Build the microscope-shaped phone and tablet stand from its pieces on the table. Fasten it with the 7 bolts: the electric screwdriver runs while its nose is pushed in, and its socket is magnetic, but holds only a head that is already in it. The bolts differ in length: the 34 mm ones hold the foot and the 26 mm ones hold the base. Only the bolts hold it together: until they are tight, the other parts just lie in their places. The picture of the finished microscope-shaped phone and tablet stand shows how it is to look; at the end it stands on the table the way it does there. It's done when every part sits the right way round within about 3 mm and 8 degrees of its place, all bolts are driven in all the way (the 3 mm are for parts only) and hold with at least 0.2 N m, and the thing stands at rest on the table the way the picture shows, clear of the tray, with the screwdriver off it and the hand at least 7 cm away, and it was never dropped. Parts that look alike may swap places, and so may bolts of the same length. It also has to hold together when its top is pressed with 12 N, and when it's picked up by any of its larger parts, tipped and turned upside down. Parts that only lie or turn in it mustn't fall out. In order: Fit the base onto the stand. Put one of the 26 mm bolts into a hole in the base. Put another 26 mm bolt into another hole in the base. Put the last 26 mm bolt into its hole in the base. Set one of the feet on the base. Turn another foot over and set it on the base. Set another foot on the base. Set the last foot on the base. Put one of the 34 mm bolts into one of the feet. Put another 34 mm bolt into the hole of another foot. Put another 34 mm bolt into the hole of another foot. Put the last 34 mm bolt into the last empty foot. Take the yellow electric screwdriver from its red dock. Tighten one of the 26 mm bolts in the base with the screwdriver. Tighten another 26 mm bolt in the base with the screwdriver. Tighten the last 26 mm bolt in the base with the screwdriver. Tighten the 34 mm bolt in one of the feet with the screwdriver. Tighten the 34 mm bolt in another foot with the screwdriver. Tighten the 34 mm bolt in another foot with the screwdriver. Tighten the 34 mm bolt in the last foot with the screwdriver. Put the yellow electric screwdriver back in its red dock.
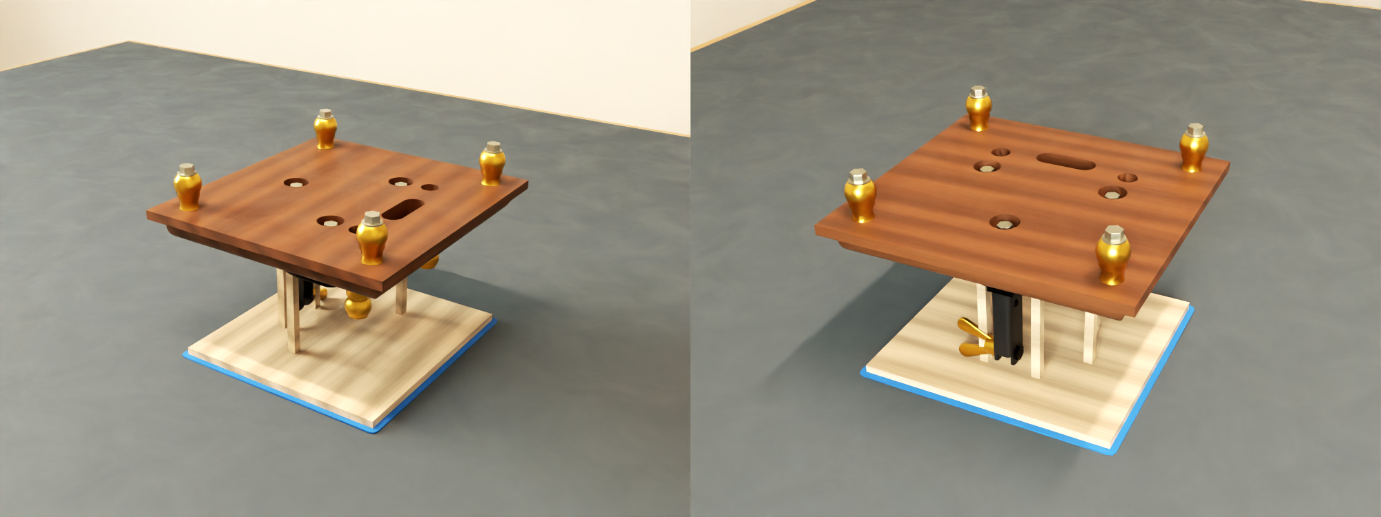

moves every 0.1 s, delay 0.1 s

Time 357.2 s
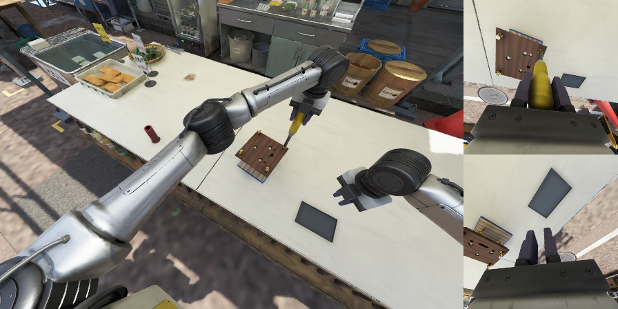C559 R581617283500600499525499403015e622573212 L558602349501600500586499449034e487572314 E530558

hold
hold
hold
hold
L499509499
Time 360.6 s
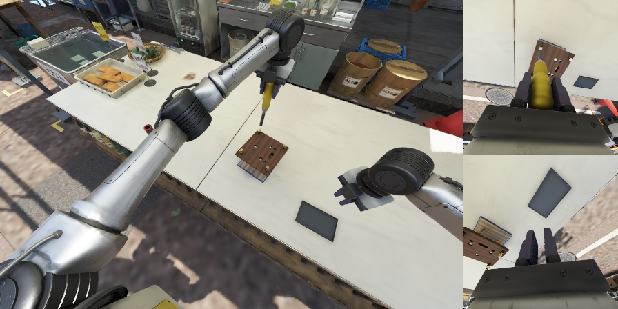C559 R581616282500600499525499403015e622572212 L532591369501600501586500449034e471571323 E530558

hold
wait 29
L500502501
L501506501
L501510501
L502513501
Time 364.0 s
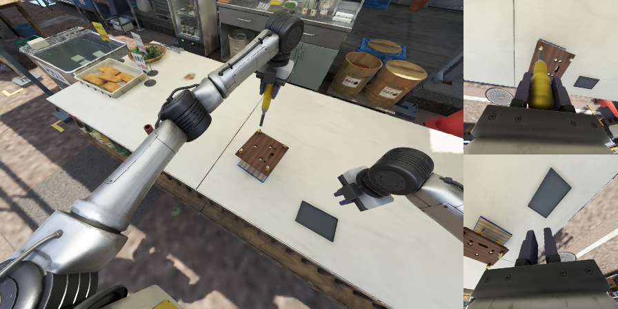C559 R581616282500600499525499403015e622572212 L532592369501600501586500449034e471572323 E530558

L502511502
L501507501
L500503501
hold
hold
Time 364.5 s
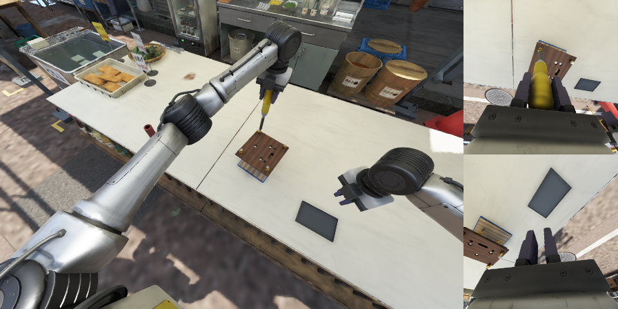C559 R581616282500600499525499403015e622572212 L532597370501600501586500449034e471575323 E530558

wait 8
L500500500
L500503500
L500505500
L500504500
L500505500
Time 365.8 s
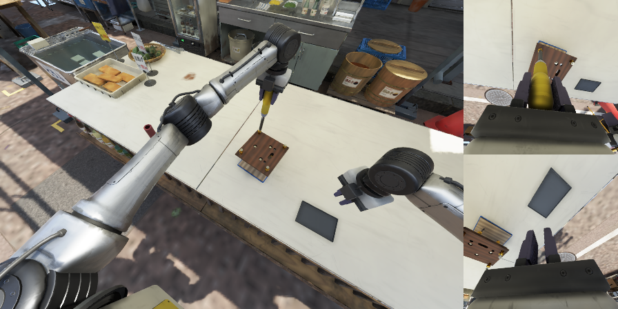C559 R581616282500600499525499403015e622572212 L532598370501600502586500449034e471575323 E530558

L500506500
L499506500
L498507499
hold
L500506500
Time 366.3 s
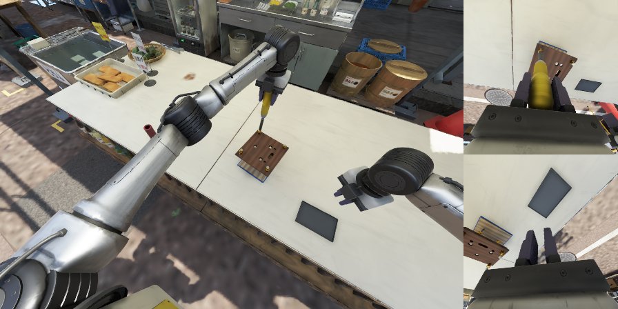C559 R581616282500600499525499403015e622572212 L532599370501600501586500449034e470576323 E530558

L500506500
L500507500
hold
L499507500
L499508499
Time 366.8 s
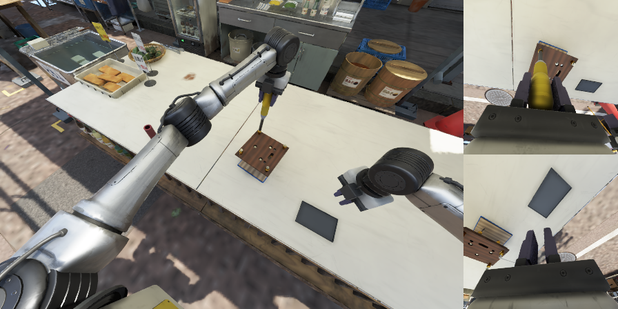C559 R581616283500600499525499403015e622572212 L532600370501600501586500449034e470577323 E530558

L500508499
L500508500
L500509500
hold
hold
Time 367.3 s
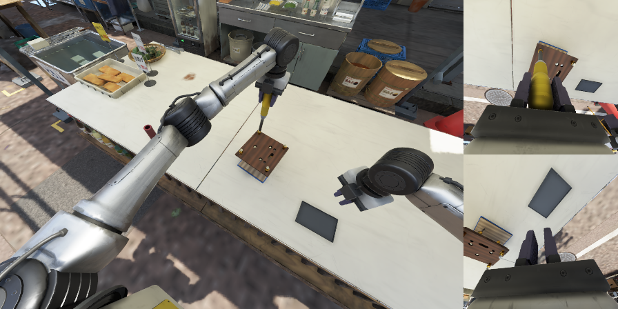C559 R581616283500600499525499403015e622572212 L532600370501600501586500449034e470577323 E530558

L500509499
hold
hold
L499509500
hold
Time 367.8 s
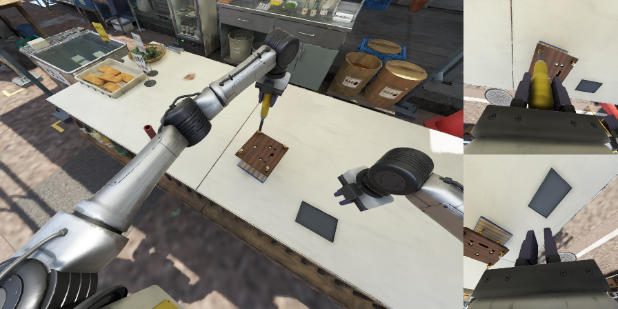C559 R581616283500600499525499403015e622572212 L532600370501600501586500449034e470577323 E530558

hold
L500509499
hold
hold
hold
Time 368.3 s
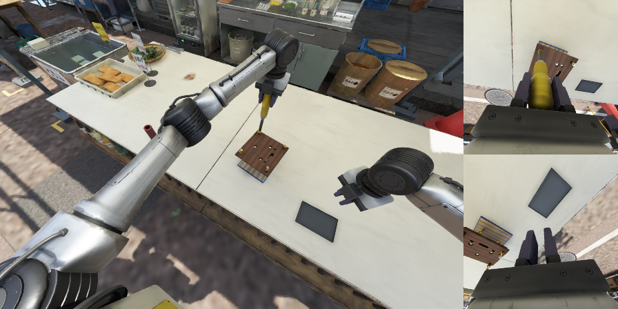C559 R581616283500600499525499403015e622572212 L532601370501600501586500449034e470577323 E530558

hold
L500509500
hold
hold
hold
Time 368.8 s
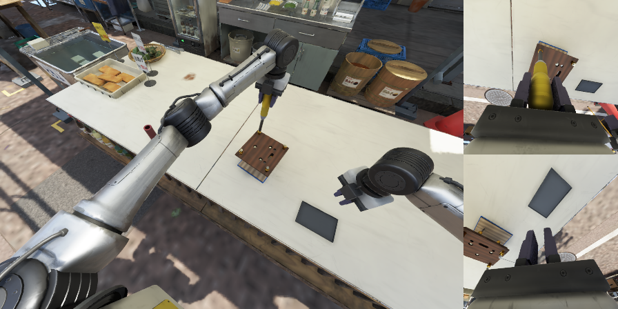C559 R581616283500600499525499403015e622572212 L532601370501600501586500449034e470577323 E530558

hold
hold
hold
L500508499
hold
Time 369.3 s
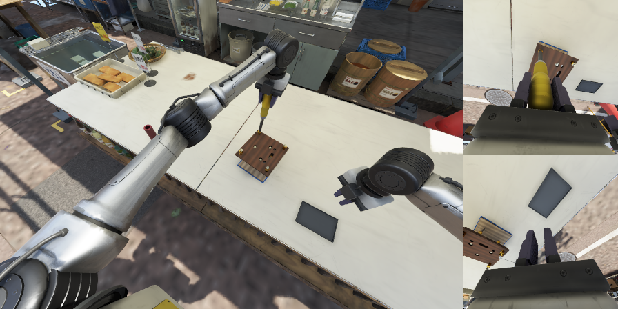C559 R581616283500600499525499403015e622572212 L532601370501600501586500449034e470578323 E530558

hold
L500509500
hold
hold
L500508499
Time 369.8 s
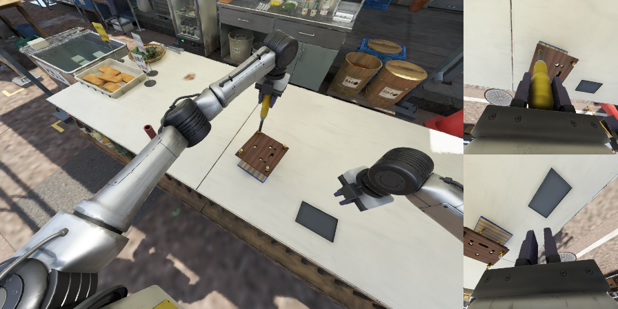C559 R581616283500600499525499403015e622572212 L532601370501600501586500450034e470578323 E530558

hold
hold
hold
hold
Le520531487
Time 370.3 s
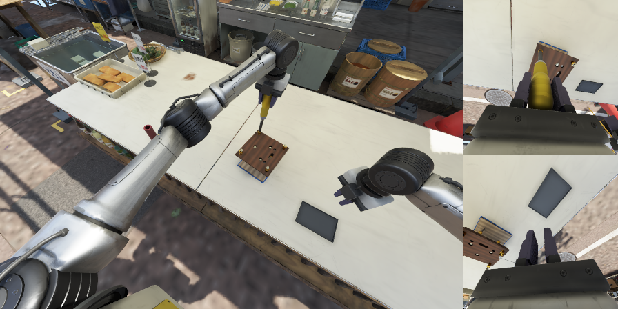C559 R581616283500600499525499403015e622572212 L532601370501600501586500449034e470578323 E530558

hold
hold
hold
L499507500
L499504499
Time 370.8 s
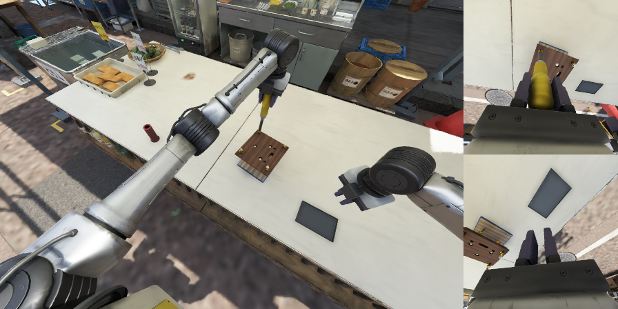C559 R581615283500600499525499403015e622571212 L532601370501600502586500449034e475584320 E530558

L499497497e493495504
L496489494e485488508
L491483489e476484512
L485476482e468480515
Re500500500 L479476476e459483515
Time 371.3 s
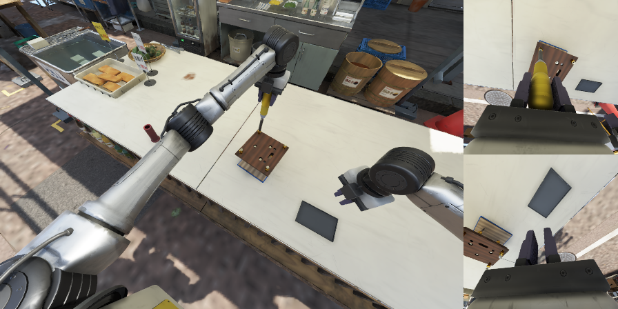C559 R581615282500600499525499403015e622572212 L530596367501600502586500449034e466578325 E530558

L474479470e454486514
Re500495500 L472483465e453488511
L470492464e455493508
Re500496500 L472493466500500500500e457487506
L476501472e461487504
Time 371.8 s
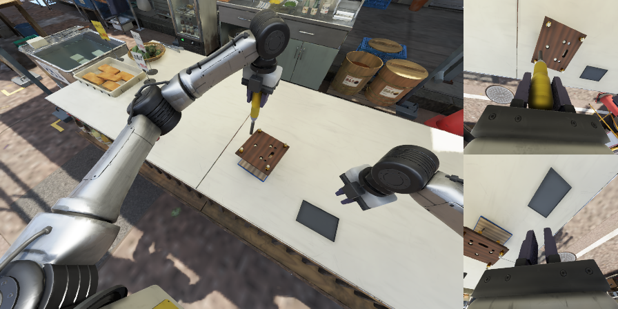C559 R581614282500600499525499403015e622570212 L518587352501600502586500449034e448573330 E530558

L481504478e470488502
Re500500500 L488502486e480490501
L495503493
L498501498
hold
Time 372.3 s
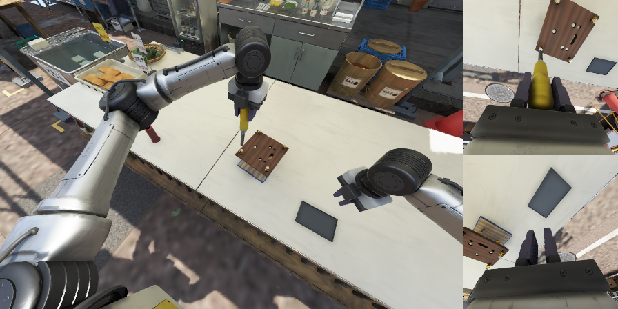C559 R581617282500600499525499403015e622572212 L509591342501600502586500449034e434570331 E530558

hold
hold
hold
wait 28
L500502500e498497500
L501506500e496496500
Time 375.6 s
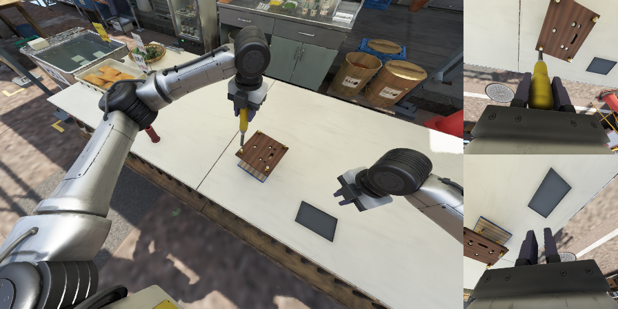C559 R581616282500600499525499403015e622572212 L509591342501600502586500449034e434570331 E530558

L501511500e495496500
L501515499e494495500
Re500503500 L500513499e494494500
L500508500
L500504500e498497500
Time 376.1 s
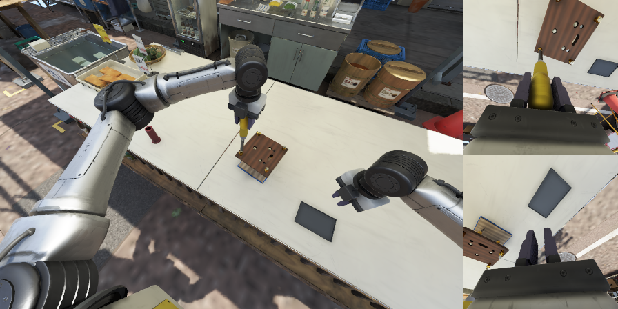C559 R581618282500600499525499403015e622574212 L510599342501600502586500449034e432569331 E530558

hold
L500499501
hold
hold
hold
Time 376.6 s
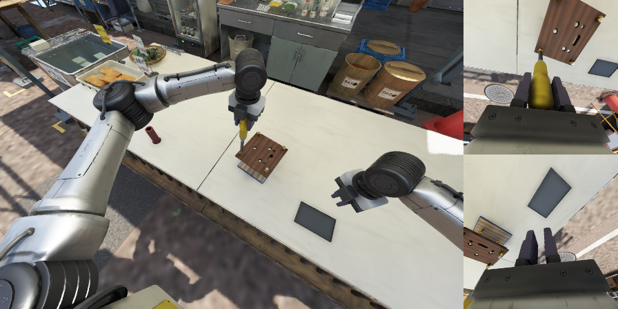C559 R581619282500600499525499403015e622574212 L510601342501600502586500449034e431570331 E530558

hold
hold
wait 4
L500500500
L500503500
L500505500
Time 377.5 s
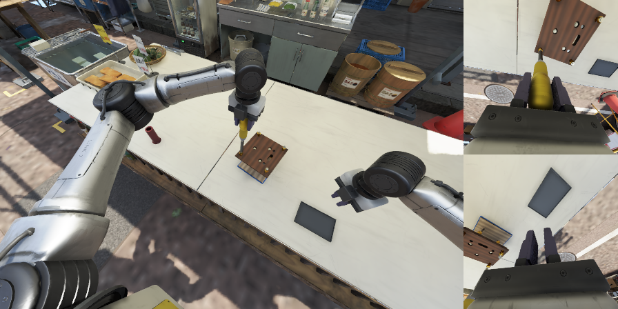C559 R581619282500600499525499403015e622574212 L510601342501600502586500449034e431570331 E530558

L500506500
L500508500
hold
L499506499
L499505499
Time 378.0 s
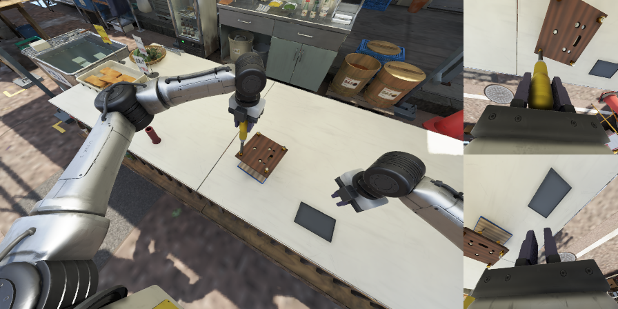C559 R581619282500600499525499403015e622574212 L510603342501600502586500449034e431571331 E530558

L499505500
L499506500
L499506500
L500506500
L500506500
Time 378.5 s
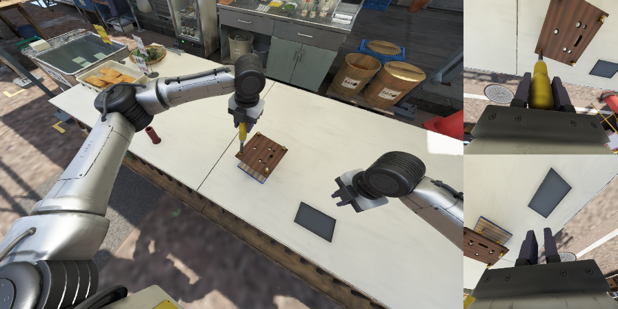C559 R581619282500600499525499403015e622574212 L509603342501600502586500449034e431571331 E530558

hold
L500507499
hold
hold
hold
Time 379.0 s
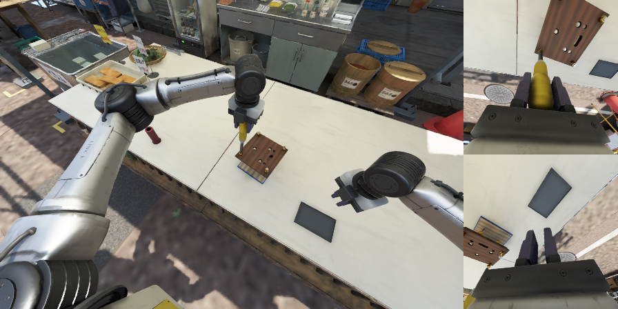C559 R581619283500600499525499403015e622574212 L509604342501600502586500449034e431571331 E530558

L499507500
hold
hold
L500507499
hold
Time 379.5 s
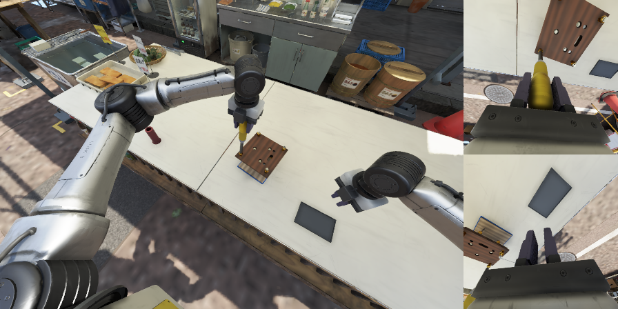C559 R581619283500600499525499403015e622574212 L509604342501600502586500449034e431572331 E530558

L500508499
hold
hold
hold
L500508500
